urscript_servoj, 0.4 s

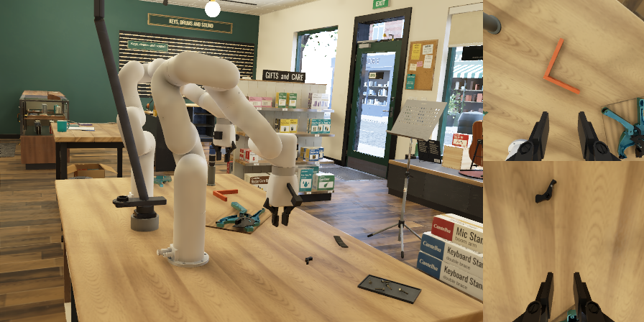R joints -21 -18 25 157 10 41 84, 379 -319 863, 0 -2 -100, -100 -1 0, 28. L joints 29 -19 -27 139 -10 59 -142, 432 330 961, 0 0 -100, 50 -87 0, 41. Camera -349 -1552 1293, 42 89 -17, 91 -41 6
servoj([-0.3692, -0.3205, 0.4341, 2.7386, 0.1829, 0.7076, 1.4661]) # right
rq_move(176) # right
servoj([0.5070, -0.3337, -0.4756, 2.4207, -0.1756, 1.0294, -2.4765]) # left
rq_move(139) # left

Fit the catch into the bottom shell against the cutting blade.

servoj([-0.5365, -0.2313, 0.4524, 2.6602, 0.1223, 0.6934, 1.8808]) # right
